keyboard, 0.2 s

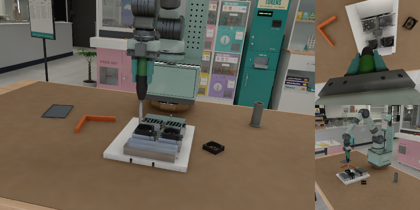R -36 195 803, 0 100 0, 98 0 -21, 37. Camera 428, 2 33 94, 100 -7 0

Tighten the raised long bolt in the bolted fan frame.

> x37
